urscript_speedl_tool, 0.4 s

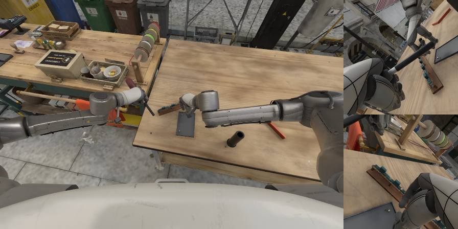R 74 635 415, 0 100 0, -52 0 85, 2, tips 18 38 122, 19 64 124, 7 47 80, -11 43 71. L -141 588 449, 24 88 42, -82 41 -40, 0, tips 23 -66 114, 22 -45 69, 5 -43 69, -11 -39 64. Base. Head 0 58. Camera 679, 0 85 53, 100 0 0

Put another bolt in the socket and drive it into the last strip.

speedl(in_tool([0.022, 0.008, 0.041, 0.00, 0.00, 0.00]), a=5) # right
rq_move(251) # right
set_thumb([0.000, 0.000, 0.000]) # right
set_index([0.000, 0.000, 0.000]) # right
set_middle([0.000, 0.000, 0.000]) # right
set_ring([0.000, 0.000, 0.000]) # right
speedl(in_tool([0.000, 0.000, 0.000, 0.00, 0.00, 0.00]), a=5) # left
rq_move(255) # left
set_thumb([0.000, 0.000, 0.000]) # left
set_index([0.000, 0.000, 0.000]) # left
set_middle([0.000, 0.000, 0.000]) # left
set_ring([0.000, 0.000, 0.000]) # left
set_base([0.000, 0.000, 0.000])
set_head([0.00, 0.00])
